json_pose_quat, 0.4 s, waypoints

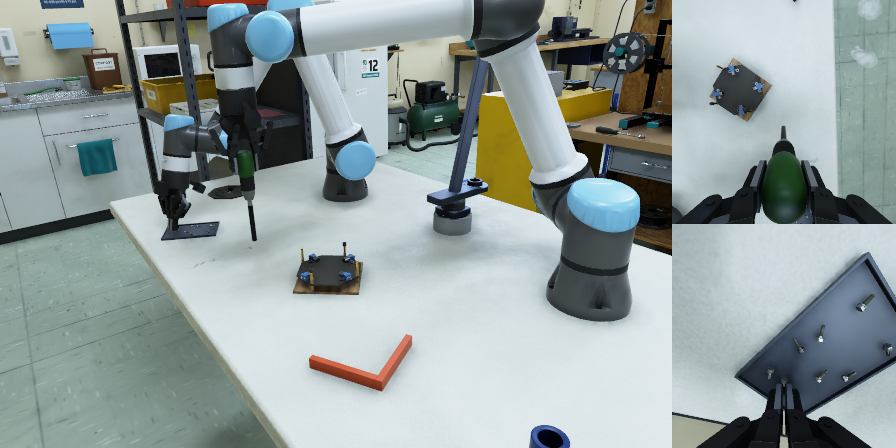R 611 -472 790, 25 7 -97, -30 95 -1, 2. L 535 -80 1033, 0 0 -100, 100 -9 0, 36. Camera 917 860 1295, -50 -78 -38, -83 55 -5
{"right": {"position": [0.611, -0.472, 0.790], "rotation": [0.130, -0.154, 0.979, 0.014], "gripper": 0.002}, "left": {"position": [0.535, -0.080, 1.033], "rotation": [0.001, 0.738, 0.675, 0.001], "gripper": 0.036}}

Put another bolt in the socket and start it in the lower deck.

{"right": {"position": [0.611, -0.470, 0.811], "rotation": [0.130, -0.153, 0.979, 0.014], "gripper": 0.000}, "left": {"position": [0.535, -0.080, 1.034], "gripper": 0.026}}
